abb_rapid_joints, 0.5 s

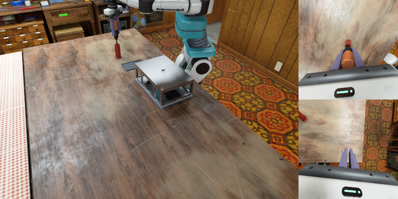R joints 84 62 -70 111 -101 93 27, 497 -300 998, 31 0 -95, 32 -94 11, 8. L joints 94 11 -89 61 -88 93 14, 566 67 952, -1 0 -100, -59 -81 0, 34. Torso joints 352. Base. Camera 387 1457 1522, -3 -76 -65, -100 4 0
T_ROB_R: MoveAbsJ [84.4,62.0,-70.2,111.2,-100.8,92.7,27.4], vmax, fine, tool0;
T_ROB_R: g_MoveTo 7.6;
T_ROB_L: MoveAbsJ [93.5,11.1,-89.3,60.6,-87.5,93.0,13.6], vmax, fine, tool0;
T_ROB_L: g_MoveTo 33.9;
Set_torso [351.5];
Set_base [0.0,0.0,0.0];

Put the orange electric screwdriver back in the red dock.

T_ROB_R: MoveAbsJ [84.4,62.0,-70.2,111.3,-100.8,92.7,27.4], vmax, fine, tool0;
T_ROB_R: g_MoveTo 8.8;
T_ROB_L: MoveAbsJ [89.9,11.4,-90.8,61.4,-89.5,89.3,14.1], vmax, fine, tool0;
T_ROB_L: g_MoveTo 23.8;
Set_base [0.0,0.1,0.0];
